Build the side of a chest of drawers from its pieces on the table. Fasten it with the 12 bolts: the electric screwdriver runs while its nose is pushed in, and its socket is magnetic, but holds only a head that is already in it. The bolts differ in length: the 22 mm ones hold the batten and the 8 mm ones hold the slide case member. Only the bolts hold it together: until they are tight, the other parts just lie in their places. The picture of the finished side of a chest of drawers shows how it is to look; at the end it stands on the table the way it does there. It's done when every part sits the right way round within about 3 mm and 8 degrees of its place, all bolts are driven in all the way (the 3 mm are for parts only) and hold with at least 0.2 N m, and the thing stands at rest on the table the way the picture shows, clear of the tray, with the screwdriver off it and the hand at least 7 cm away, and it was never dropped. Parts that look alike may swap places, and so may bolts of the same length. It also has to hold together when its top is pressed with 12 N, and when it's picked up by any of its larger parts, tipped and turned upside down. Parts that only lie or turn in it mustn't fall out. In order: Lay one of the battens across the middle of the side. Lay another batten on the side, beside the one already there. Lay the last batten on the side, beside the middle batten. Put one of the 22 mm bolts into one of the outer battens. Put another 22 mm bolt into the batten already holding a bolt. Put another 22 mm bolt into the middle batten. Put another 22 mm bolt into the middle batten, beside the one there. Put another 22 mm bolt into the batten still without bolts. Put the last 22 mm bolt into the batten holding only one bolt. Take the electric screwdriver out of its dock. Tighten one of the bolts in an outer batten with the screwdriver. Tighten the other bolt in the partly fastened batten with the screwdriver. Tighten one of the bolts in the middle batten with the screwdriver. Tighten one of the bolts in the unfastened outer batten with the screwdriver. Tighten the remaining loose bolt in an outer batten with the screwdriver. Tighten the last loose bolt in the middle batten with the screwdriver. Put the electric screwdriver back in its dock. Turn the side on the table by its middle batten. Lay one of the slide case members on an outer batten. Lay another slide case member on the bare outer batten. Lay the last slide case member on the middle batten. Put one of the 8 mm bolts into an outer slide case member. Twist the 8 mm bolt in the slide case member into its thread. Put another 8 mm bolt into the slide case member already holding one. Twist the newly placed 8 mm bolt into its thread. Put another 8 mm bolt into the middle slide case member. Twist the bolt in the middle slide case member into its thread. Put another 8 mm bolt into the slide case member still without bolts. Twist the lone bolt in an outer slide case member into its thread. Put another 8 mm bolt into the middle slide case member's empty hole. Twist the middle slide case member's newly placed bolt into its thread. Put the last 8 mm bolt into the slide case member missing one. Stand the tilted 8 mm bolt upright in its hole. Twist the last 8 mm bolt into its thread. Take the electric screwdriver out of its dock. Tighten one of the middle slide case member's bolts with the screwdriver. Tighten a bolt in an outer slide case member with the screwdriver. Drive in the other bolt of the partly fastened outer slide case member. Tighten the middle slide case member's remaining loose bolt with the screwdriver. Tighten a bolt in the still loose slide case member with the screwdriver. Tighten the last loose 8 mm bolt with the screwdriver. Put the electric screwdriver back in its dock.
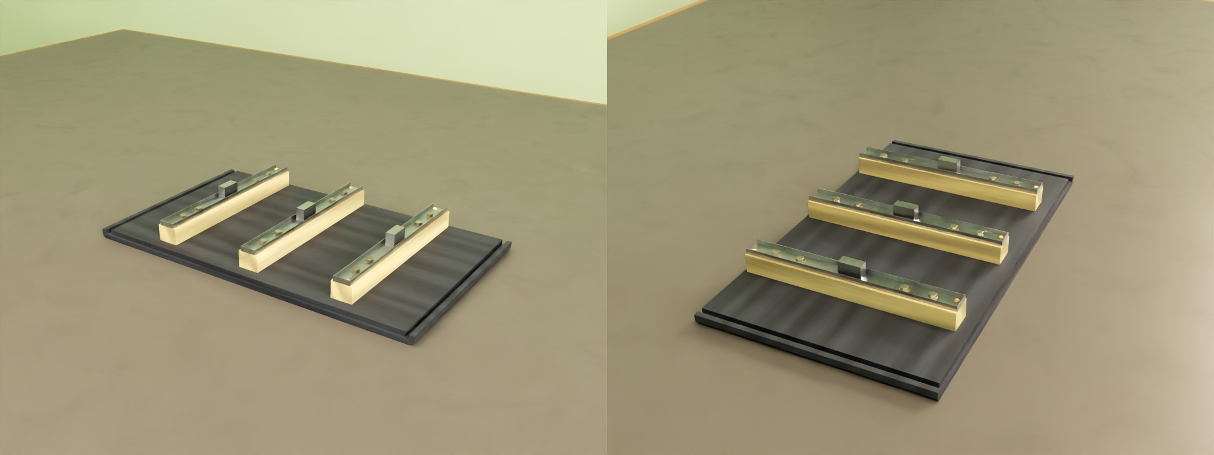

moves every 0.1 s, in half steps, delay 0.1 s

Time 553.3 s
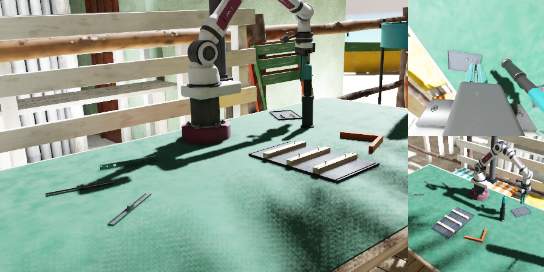C515 R595560665498600501517501402006

R519428413484486516500
R515428412484486518500
R510432408484486518500
R508438407482484518500
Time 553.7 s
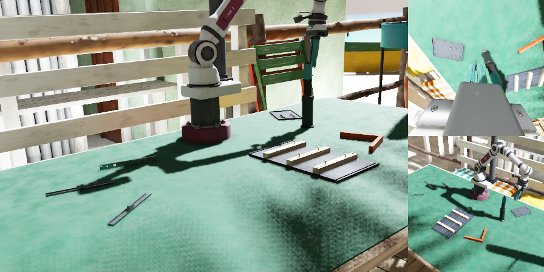C515 R599544647487599490527494404006

R504444403482484520500
R499448400480484520500
R493454396480484520500
R487462395480482522500
